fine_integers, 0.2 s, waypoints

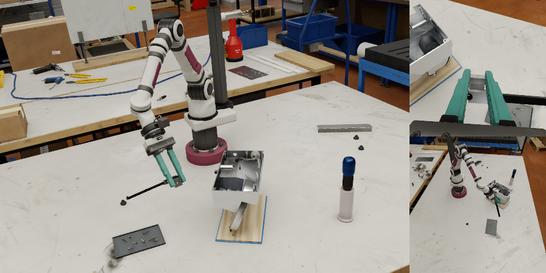R 425 -243 199, 64 15 -75, 22 -98 0, 24. Camera 1382 -471 818, -85 29 -45, 37 92 -10
42480,-24297,19918,-28530,-3140,-10668,2391

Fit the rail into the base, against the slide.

44534,-19769,21464,-28142,-5097,-10104,3
